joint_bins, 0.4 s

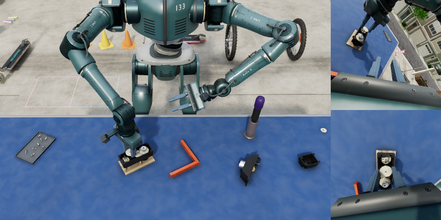R joints 96 19 -127 72 -72 60 91, 543 -138 92, 0 0 -100, -70 -71 0, 33. L joints 97 48 -134 118 47 19 -120, 379 32 183, 12 -93 -34, -76 -31 57, 29. Torso joints 410. Base. Camera 1232 11 1035, -69 -1 -72, 0 100 -1

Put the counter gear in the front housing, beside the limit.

126 128 127 128 126 125 129 70 128 128 128 128 128 128 128 68 128 128 128 128
